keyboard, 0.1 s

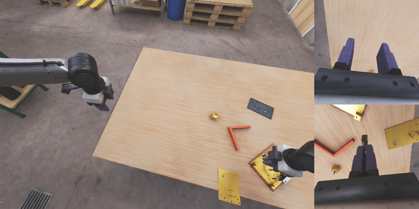R 466 561 48, 0 100 0, -40 0 -92, 3. L -206 424 256, 0 100 0, 14 0 99, 45. Base. Head 8 60. Camera 723, 0 87 50, 100 0 0

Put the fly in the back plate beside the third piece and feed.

R> d16 f8 s8 e6 x3
